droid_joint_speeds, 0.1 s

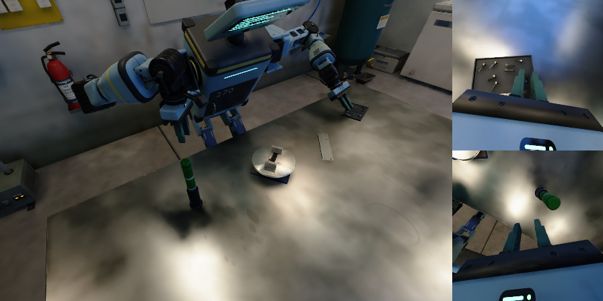R joints 152 72 -93 115 110 -109 0, 413 -370 267, 0 0 -100, 72 -69 0, 28. L joints 115 109 -109 133 -153 39 57, 411 506 47, 72 15 -68, 8 -99 -14, 14. Torso joints 327. Base. Camera 934 -509 674, -65 35 -68, 52 86 -5

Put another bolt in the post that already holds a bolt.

[0.00, 0.00, 0.00, 0.00, 0.00, 0.00, 0.00, 0.75, 0.00, 0.00, 0.00, 0.00, 0.00, 0.00, 0.00, 0.87, 0.000, 0.000, 0.000, 0.00]
